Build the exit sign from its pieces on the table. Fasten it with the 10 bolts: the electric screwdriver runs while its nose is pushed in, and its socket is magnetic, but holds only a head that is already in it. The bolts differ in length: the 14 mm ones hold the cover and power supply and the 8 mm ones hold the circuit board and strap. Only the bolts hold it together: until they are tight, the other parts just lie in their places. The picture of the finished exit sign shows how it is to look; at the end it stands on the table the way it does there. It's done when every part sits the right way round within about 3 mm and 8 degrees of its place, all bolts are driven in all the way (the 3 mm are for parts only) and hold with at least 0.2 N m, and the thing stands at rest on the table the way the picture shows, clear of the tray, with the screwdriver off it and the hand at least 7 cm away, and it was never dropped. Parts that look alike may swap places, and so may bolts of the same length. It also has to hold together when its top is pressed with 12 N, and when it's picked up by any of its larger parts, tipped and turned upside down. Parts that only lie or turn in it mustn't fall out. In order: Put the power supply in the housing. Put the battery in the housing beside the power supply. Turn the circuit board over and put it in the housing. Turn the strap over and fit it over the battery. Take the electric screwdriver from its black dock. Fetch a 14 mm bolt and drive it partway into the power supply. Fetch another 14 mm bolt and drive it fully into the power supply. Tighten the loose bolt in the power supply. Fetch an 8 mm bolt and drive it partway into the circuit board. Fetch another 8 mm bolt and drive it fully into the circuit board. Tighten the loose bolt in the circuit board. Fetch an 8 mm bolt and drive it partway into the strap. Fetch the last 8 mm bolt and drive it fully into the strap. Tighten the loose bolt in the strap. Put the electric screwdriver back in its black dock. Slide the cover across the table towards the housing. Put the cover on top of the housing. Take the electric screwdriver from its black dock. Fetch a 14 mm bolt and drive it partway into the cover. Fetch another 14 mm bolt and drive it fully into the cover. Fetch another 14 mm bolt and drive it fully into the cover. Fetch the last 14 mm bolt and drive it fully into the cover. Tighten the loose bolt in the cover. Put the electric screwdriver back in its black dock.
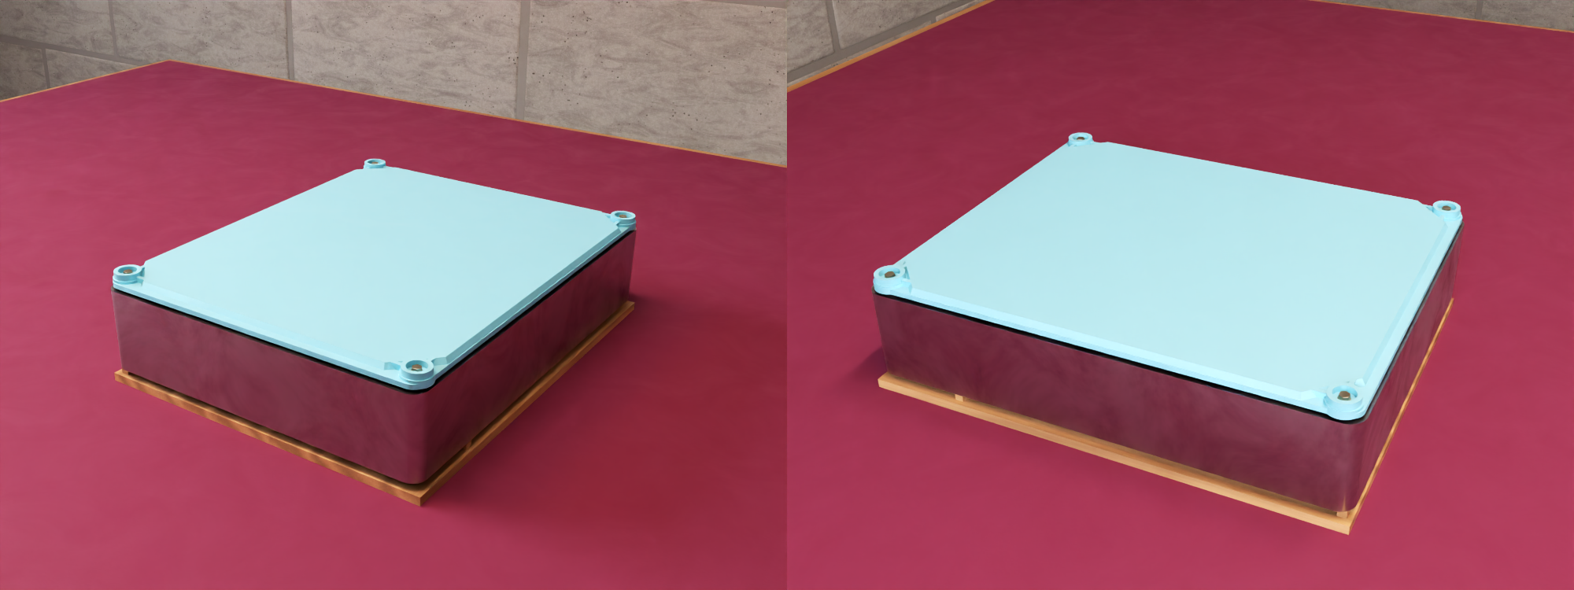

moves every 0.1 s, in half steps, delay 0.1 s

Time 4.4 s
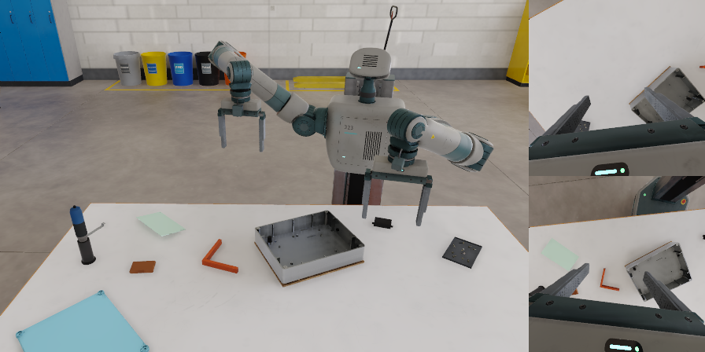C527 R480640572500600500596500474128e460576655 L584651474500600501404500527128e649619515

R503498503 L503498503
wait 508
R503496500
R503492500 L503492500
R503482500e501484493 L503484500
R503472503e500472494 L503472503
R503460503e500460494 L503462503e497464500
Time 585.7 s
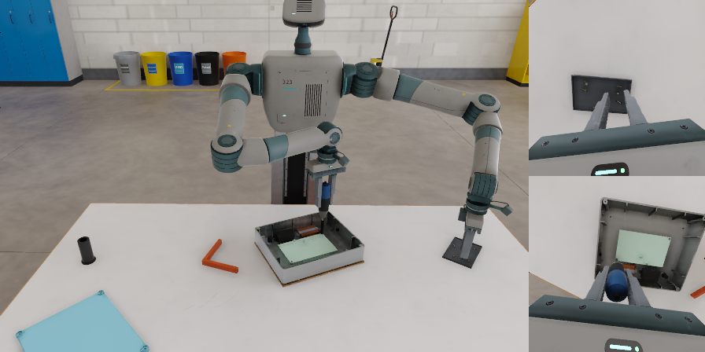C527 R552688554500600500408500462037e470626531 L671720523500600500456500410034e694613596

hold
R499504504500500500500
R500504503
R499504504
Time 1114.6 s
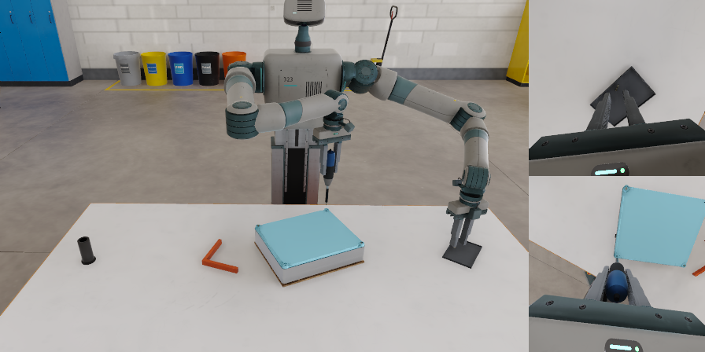C527 R558666575499600501407500462037e482601537 L672719536499600500596501528029e694627615

hold
hold
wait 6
R499498501
R499502501
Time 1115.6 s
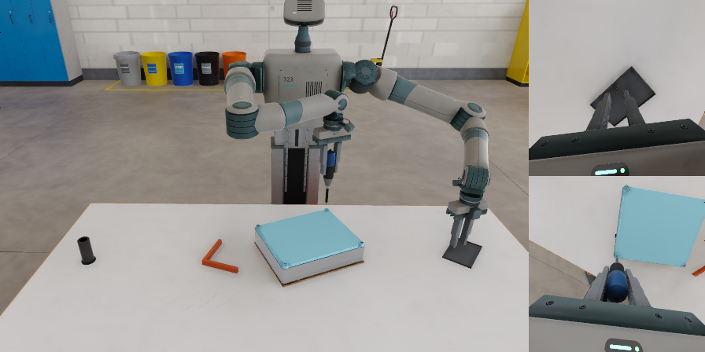C527 R558666575499600501407500462037e482601537 L672719536499600500596501528029e694627615

R500508500
R501512499
R500512497
R499512499
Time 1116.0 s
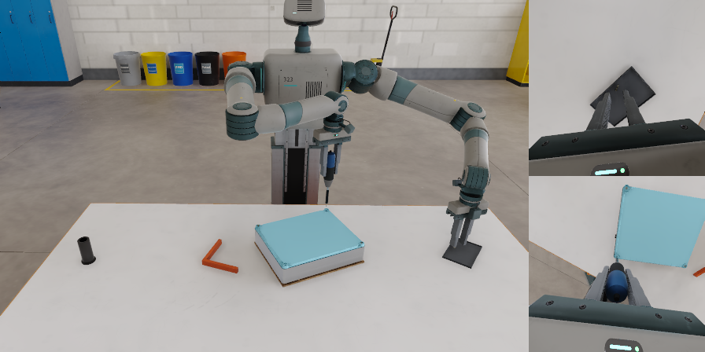C527 R559668574500600501407500462037e482603538 L672719536499600500596501528029e694627615

R499510501
R497506503
R497504503
hold
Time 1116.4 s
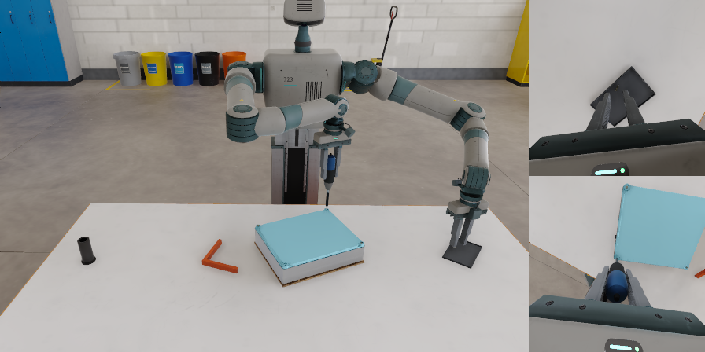C527 R559670574499600501407500462037e482604538 L672719536499600500596501528029e694627615

R499500501
hold
R499498501
hold
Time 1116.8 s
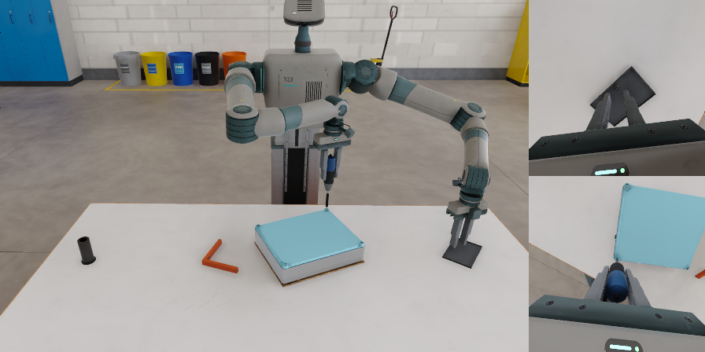C527 R559671574499600501407500462037e482605538 L672719536499600500596501528029e694627615

hold
R496496504
hold
R496496504
R497496506
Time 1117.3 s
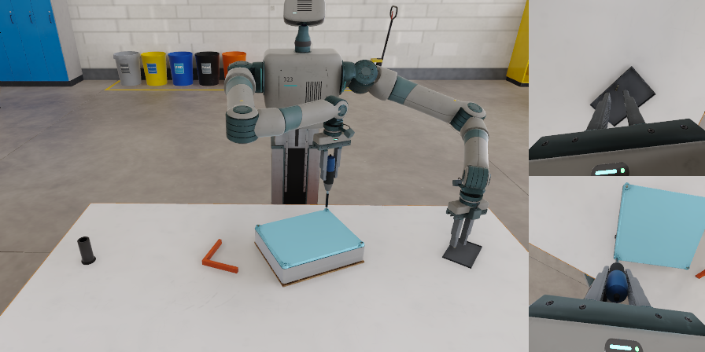C527 R559671574500600501407500462037e482605538 L672719536499600500596501528029e694627615

R499496504
R500496503
R500496500
R501496499
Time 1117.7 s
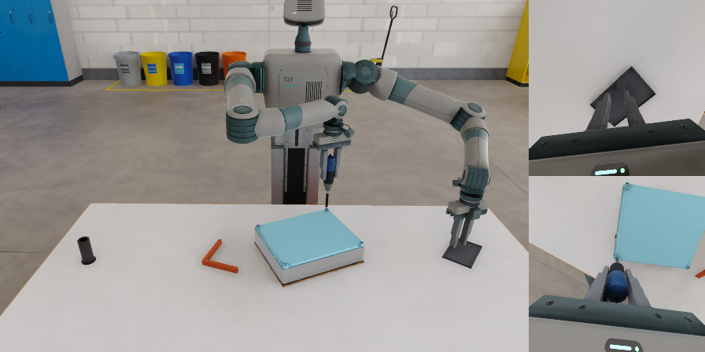C527 R559671574499600501407500462037e482605538 L672719536499600500596501528029e694627615

R499498499
hold
hold
R494496503
